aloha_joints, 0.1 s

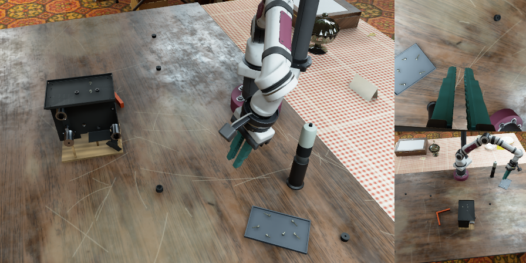R joints -17 41 69 -42 96 -159, 451 81 198, -9 -26 -96, -48 -83 27, 12. Camera 1024 250 795, -68 -31 -66, -42 91 1
[-0.299, 0.712, 1.201, -0.732, 1.667, -2.772, 0.15]

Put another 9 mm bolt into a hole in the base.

[-0.324, 0.796, 1.152, -0.610, 1.595, -2.824, 0.15]
